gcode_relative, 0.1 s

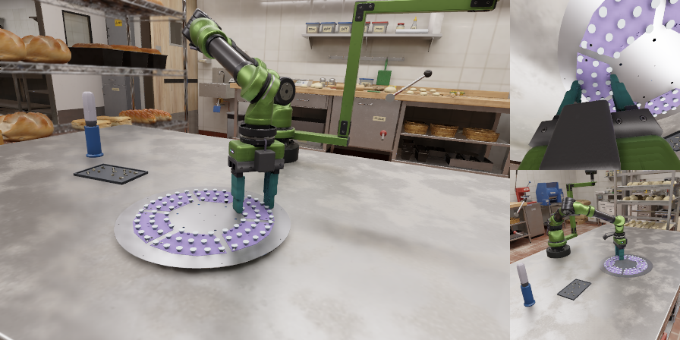R 429 113 22, 0 0 -100, 74 -67 0, 56. Camera 933 319 263, -88 -36 -30, -39 92 5

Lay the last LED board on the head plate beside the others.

G91 G1 X0.0 Y0.0 Z0.0 A0.0 B0.0 C0.0 S67.0
